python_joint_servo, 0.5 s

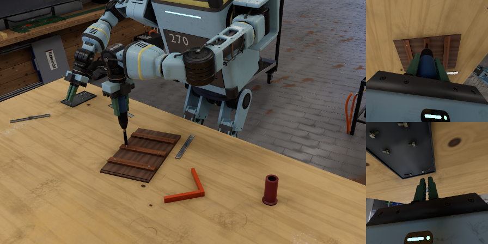R joints -41 69 23 110 -130 27 -158, 341 -540 38, 58 0 -82, 0 100 0, 8. L joints 97 5 -88 86 78 -91 -9, 447 -48 176, 0 0 -100, -100 0 0, 35. Torso joints 472. Base. Camera 1262 930 836, -66 -56 -50, -63 78 -3
right.servo_j([-0.711, 1.198, 0.409, 1.911, -2.270, 0.465, -2.751])
right.gripper.move(0.008)
left.servo_j([1.685, 0.082, -1.529, 1.492, 1.370, -1.583, -0.164])
left.gripper.move(0.035)
torso.move(0.472)
base.move(0.000, 0.000, 0.000)

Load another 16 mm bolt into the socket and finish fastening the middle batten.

right.servo_j([-0.732, 1.191, 0.451, 1.928, -2.260, 0.473, -2.759])
right.gripper.move(0.009)
left.servo_j([1.563, 0.065, -1.348, 1.504, 1.219, -1.741, -0.197])
left.gripper.move(0.000)
torso.move(0.467)
